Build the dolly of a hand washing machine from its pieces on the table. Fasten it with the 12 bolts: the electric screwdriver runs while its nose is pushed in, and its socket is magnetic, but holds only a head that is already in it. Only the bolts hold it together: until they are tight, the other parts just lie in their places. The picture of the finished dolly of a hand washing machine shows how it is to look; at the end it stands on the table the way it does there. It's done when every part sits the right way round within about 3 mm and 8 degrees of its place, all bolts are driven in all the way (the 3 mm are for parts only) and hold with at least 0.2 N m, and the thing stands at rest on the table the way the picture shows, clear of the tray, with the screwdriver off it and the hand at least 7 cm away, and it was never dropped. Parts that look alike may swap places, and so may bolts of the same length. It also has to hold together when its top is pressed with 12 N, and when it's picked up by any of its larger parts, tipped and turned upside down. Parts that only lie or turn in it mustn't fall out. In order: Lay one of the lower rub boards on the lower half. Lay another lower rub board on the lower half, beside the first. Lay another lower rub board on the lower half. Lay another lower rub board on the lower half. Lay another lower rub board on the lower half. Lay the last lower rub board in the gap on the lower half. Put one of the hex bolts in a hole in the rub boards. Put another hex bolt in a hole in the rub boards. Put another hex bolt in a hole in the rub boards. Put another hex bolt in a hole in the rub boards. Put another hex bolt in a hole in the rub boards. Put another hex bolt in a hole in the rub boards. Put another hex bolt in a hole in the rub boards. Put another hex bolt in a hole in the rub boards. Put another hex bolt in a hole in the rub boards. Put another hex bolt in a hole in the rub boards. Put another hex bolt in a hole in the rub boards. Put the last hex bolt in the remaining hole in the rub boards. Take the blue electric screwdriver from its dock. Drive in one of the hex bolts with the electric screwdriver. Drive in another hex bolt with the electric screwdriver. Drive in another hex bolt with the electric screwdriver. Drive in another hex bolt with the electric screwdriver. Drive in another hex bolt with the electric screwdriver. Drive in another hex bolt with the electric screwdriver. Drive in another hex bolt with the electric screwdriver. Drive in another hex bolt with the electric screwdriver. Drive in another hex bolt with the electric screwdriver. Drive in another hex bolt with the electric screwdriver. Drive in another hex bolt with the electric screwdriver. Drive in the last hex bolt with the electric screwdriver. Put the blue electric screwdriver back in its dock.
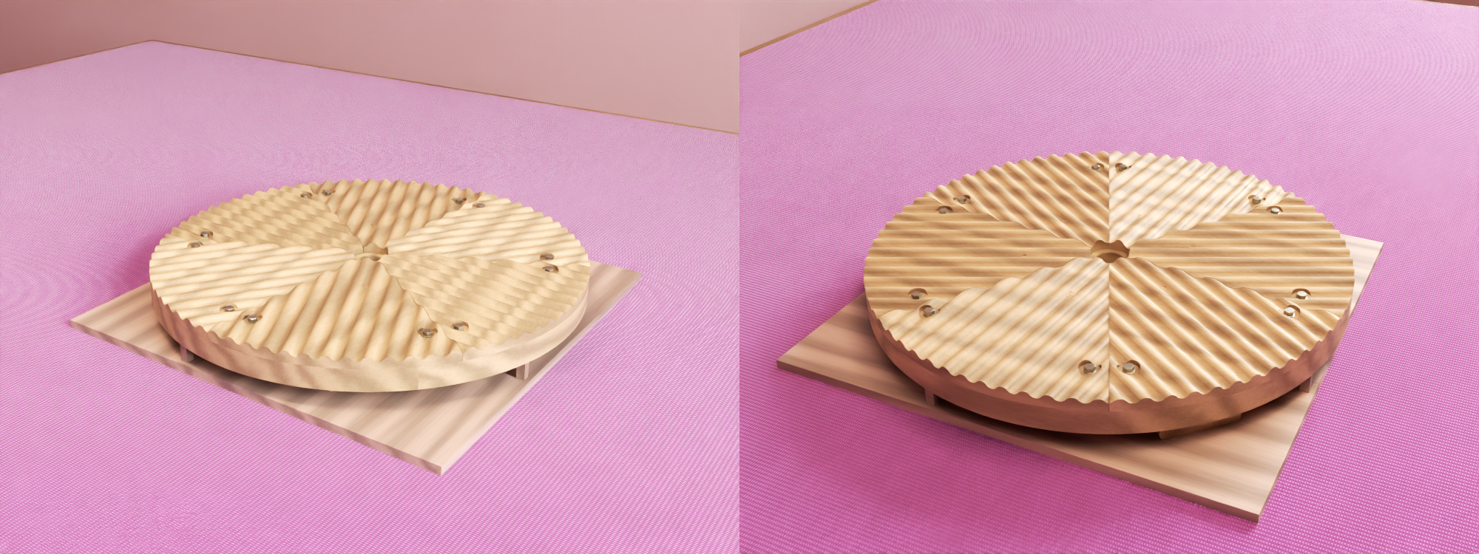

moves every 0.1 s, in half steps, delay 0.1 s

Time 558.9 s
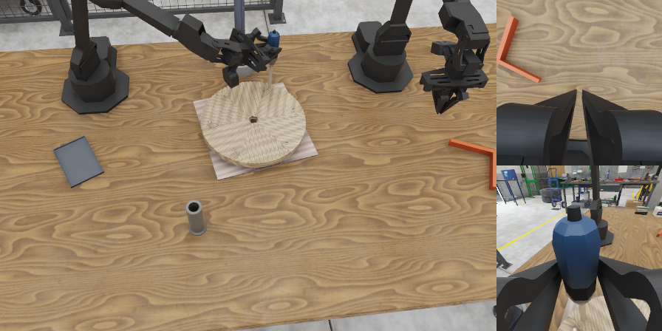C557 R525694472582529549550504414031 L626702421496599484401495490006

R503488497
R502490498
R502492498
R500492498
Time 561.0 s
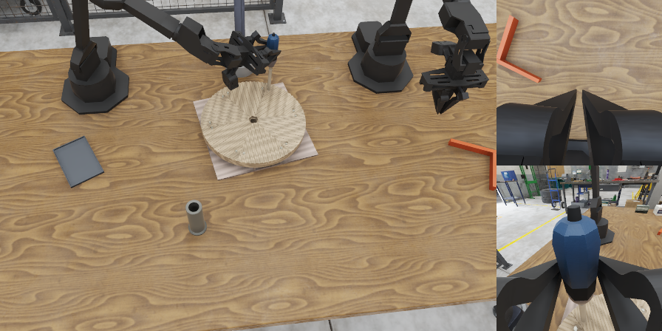C557 R525696472582529549550506413031 L626702421496599484401495490006

R497522495
R497526497497500503500
R497526497
R497526497
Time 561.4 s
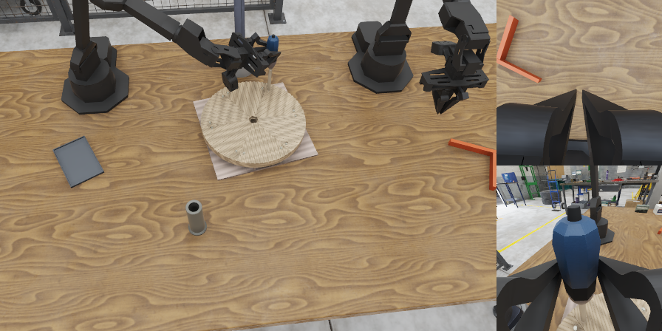C557 R525697471583528549549506413031 L626702421496599484401495490006

R497526497
R497526497
hold
hold
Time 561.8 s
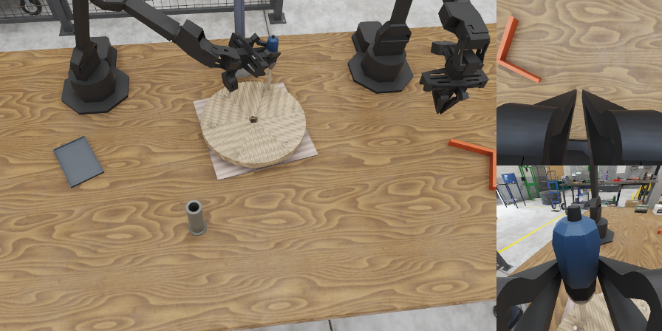C557 R525697471583528549549506413031 L626702421496599484401495490006

hold
R497526497
hold
hold
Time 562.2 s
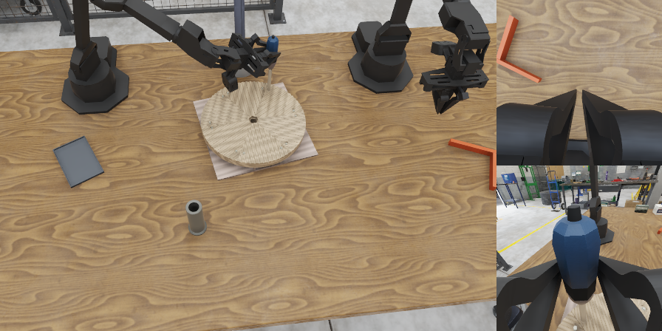C557 R525698471583528549549506413031 L626702421496599484401495490006

R497526497
hold
hold
R497526497
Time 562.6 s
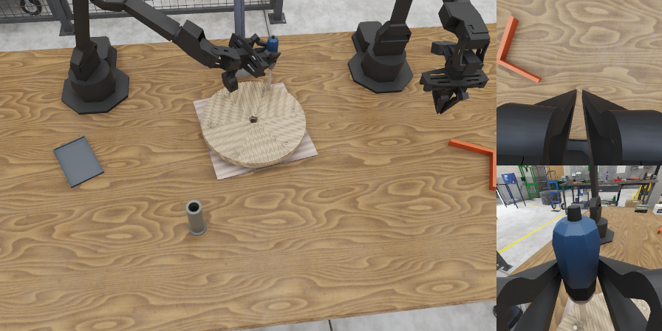C557 R525698471583528549549506413031 L626702421496599484401495490006

hold
hold
R497526497495500505500
hold
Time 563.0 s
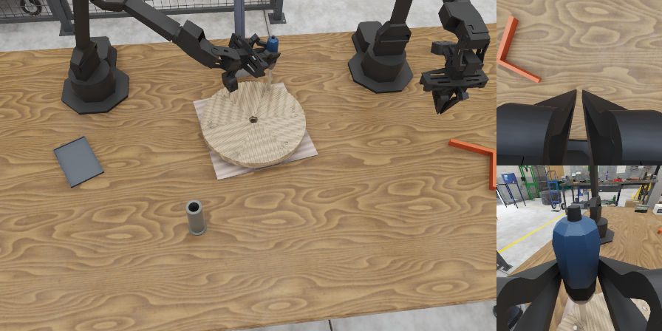C557 R525698471583528549549506413031 L626702421496599484401495490006

R497526497
hold
R497526497
hold
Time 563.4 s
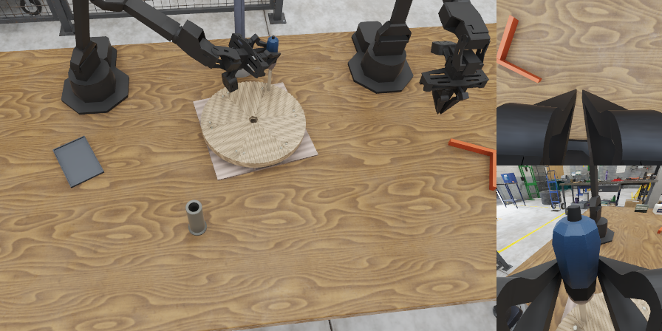C557 R525698471583528549549506413031 L626702421496599484401495490006

hold
hold
R497526495
hold
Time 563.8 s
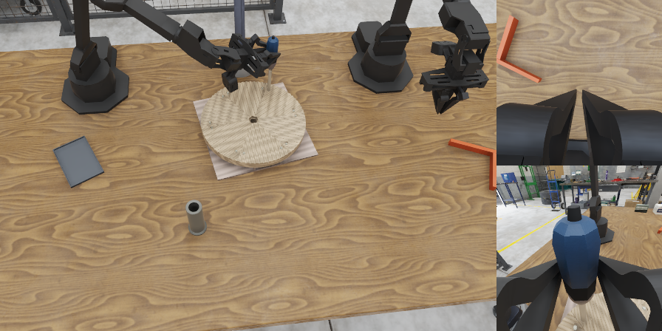C557 R525698471583528549549506413031 L626702421496599484401495490006

R497526495
hold
R497528495
hold
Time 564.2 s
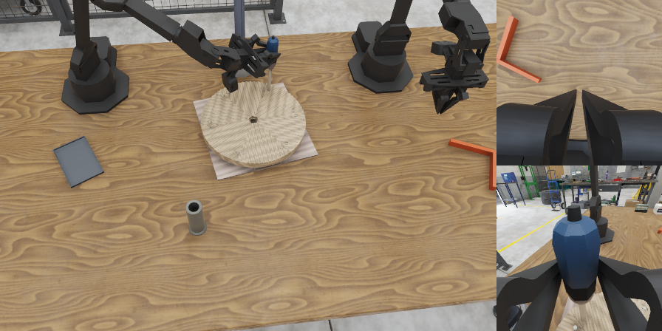C557 R525698471583528549549506413031 L626702421496599484401495490006

hold
hold
hold
hold
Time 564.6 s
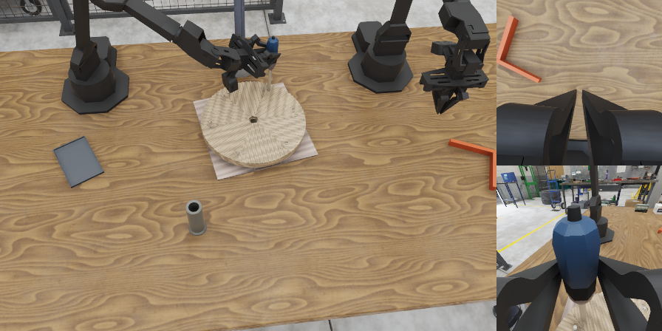C557 R525698471583528549549506413031 L626702421496599484401495490006

hold
hold
hold
hold
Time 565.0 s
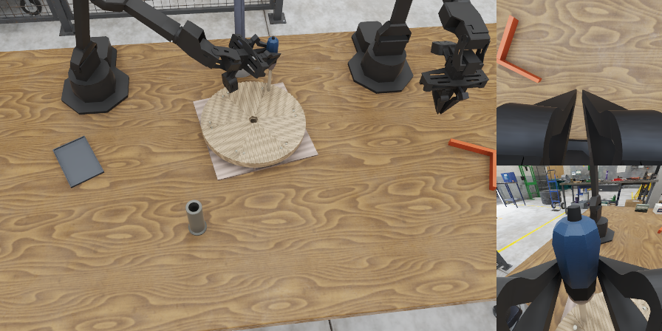C557 R525698471583528549549506413031 L626702421496599484401495490006

hold
hold
hold
hold
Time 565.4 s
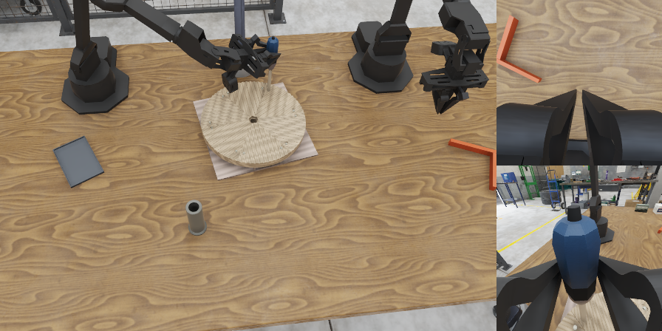C557 R525698471583528549549506413031 L626702421496599484401495490006

hold
hold
R497520497495500503500
R498510498496500501500
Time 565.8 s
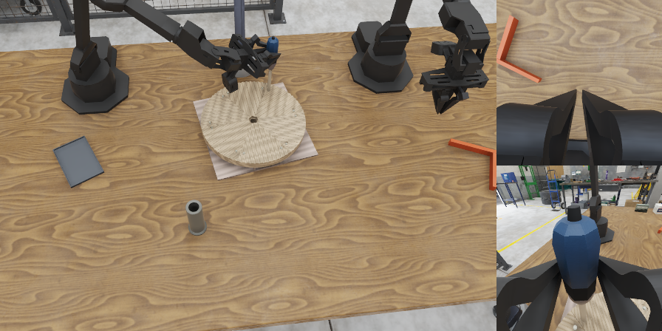C557 R525698471583528549549506413031 L626702421496599484401495490006

R498494500496500499500
R500478500495500495500
R500464500495500493500
R500452500498500491500
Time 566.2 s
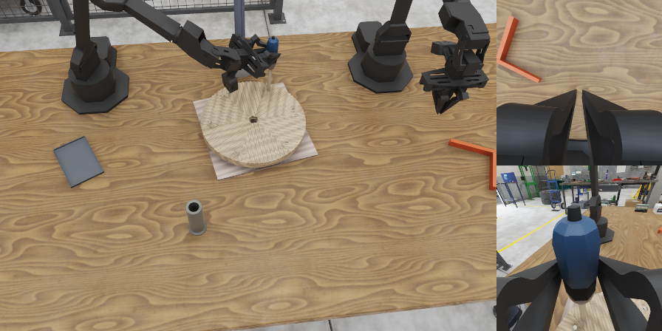C557 R525698471583528549549506413031 L626702421496599484401495490006

R500446500498500489500
R500442500
R500436500
R500430500
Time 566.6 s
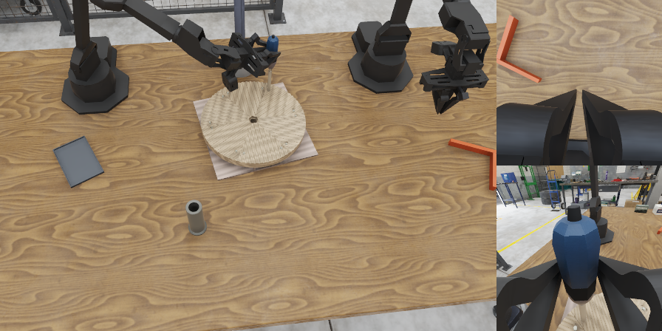C557 R525697472583528549549506413031 L626702421496599484401495490006

R498422498501500488500
R499414496
R497410497
R496416499
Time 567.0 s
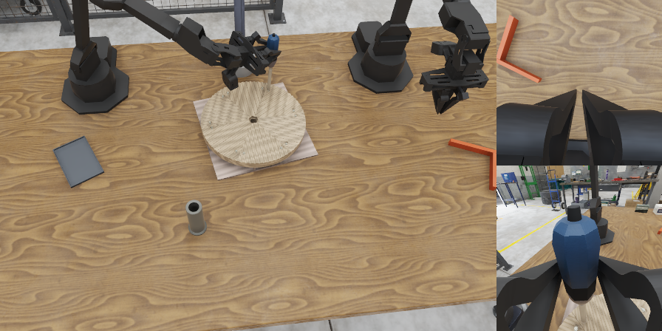C557 R525695471582528549549507413031 L626702421496599484401495490006

R496424501
hold
hold
hold
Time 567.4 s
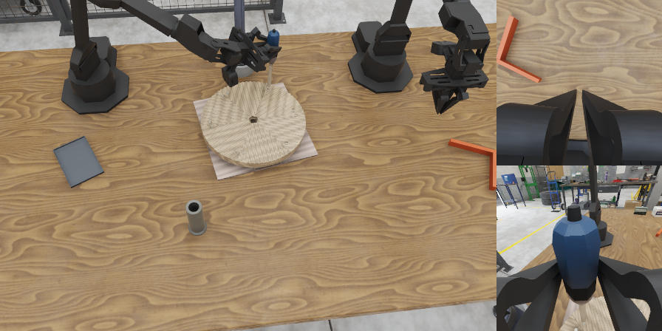C557 R525692471583528549549507413031 L626702421496599484401495490006

hold
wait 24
R495444503
R487444505498498489500
R479444510500498492500
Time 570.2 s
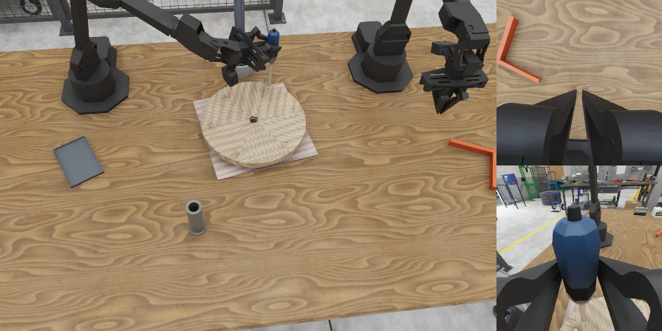C557 R525692471583528549549506413031 L626702421496599484401495490006

R473444513
R475446513500498492500
hold
hold
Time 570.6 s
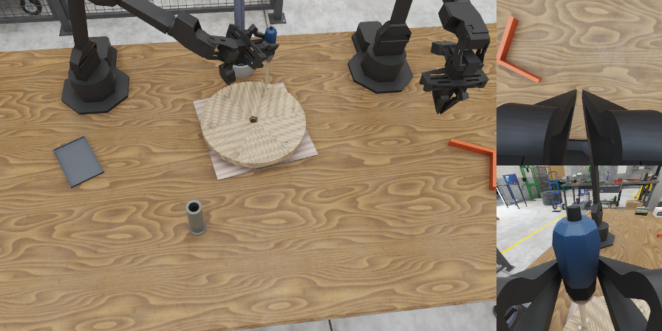C557 R522690473582528550550507414031 L626702421496599484401495490006

hold
hold
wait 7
R493456505498500489500
R491460504
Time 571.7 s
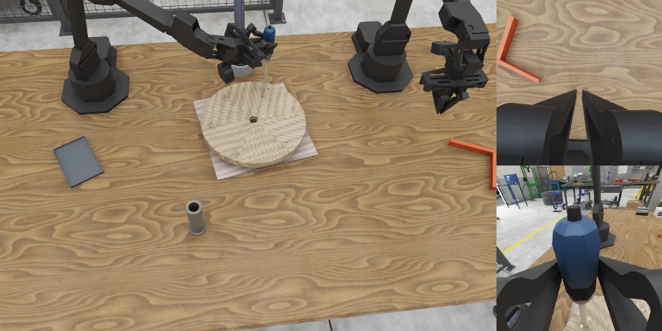C557 R522690473582528550550507414031 L626702421496599484401495490006

R489464506498502489500
R487468505
R487470505498502489500
R489474506
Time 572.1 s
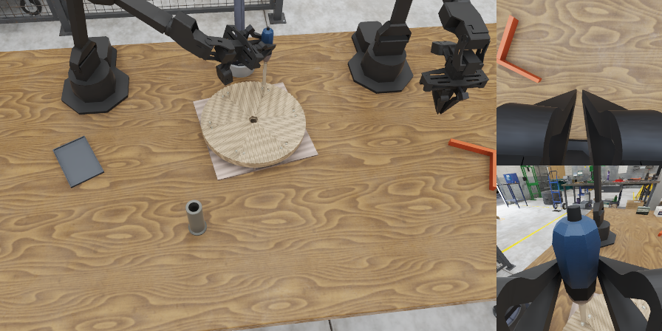C557 R521693473582528550550506414031 L626702421496599484401495490006

R493482503500502492500
R498490502501502494500
R500490500501502496500
R502488500
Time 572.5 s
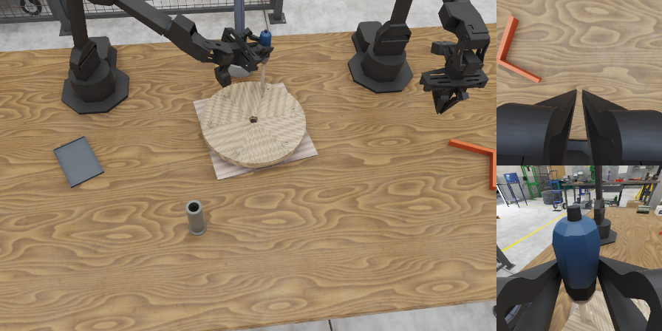C557 R520695473582528550550506414031 L626702421496599484401495490006

R504490499
R504492499
R504494499
R502494500500500498500
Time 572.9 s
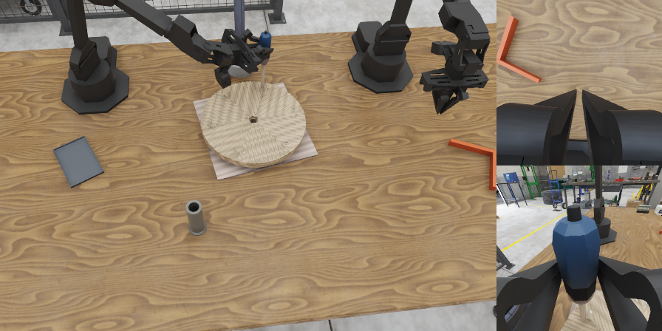C557 R520696473582528549550506414031 L626702421496599484401495490006

R504490499
R504488499499500496500
hold
R507484497
